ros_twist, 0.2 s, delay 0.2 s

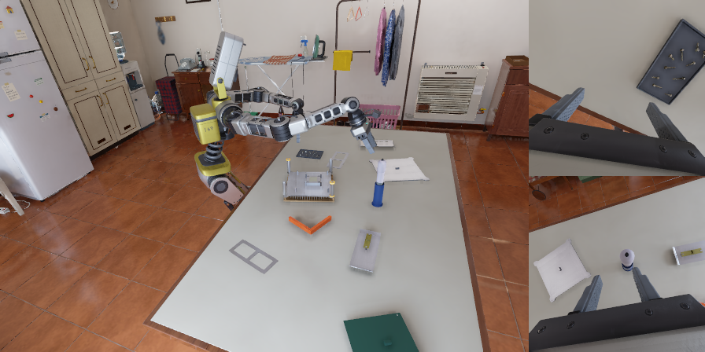R 505 -638 269, 35 -35 -87, -73 -68 -2, 54. L 493 22 73, -1 1 -100, -49 -87 0, 110. Base. Camera -304 -1558 873, 28 81 -52, 92 -38 -9

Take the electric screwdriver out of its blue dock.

right_twist: {linear: {x: 0.030, y: -0.079, z: -0.001}, angular: {x: -0.09, y: -0.05, z: 0.02}}
right_gripper: {position: 0.059}
left_twist: {linear: {x: 0.000, y: 0.000, z: 0.000}, angular: {x: 0.00, y: 0.00, z: 0.00}}
left_gripper: {position: 0.110}
cmd_vel: {linear: {x: 0.000, y: 0.000}, angular: {z: 0.00}}
